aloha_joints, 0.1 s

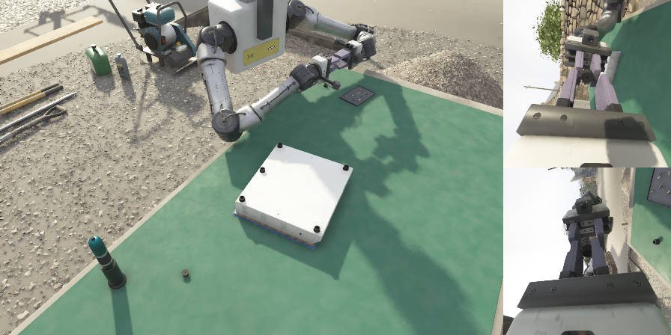R joints 59 28 -60 119 94 -26 69, 426 80 216, 0 100 0, 0 0 -100, 17. L joints 52 56 -49 123 142 -36 30, 427 110 216, 0 -100 0, 0 0 -100, 32. Torso joints 154. Base. Camera 1185 -961 878, -55 45 -70, 64 77 -1
[0.903, 0.973, -0.857, 2.145, 2.472, -0.634, 0.524, 0.34, 1.036, 0.483, -1.047, 2.076, 1.643, -0.461, 1.213, 0.18, 0.154, 0.000, 0.000, 0.000]

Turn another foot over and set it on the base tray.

[0.875, 0.996, -0.824, 2.139, 2.500, -0.664, 0.499, 0.34, 1.027, 0.536, -1.016, 2.086, 1.715, -0.510, 1.159, 0.00, 0.154, 0.000, 0.000, 0.000]
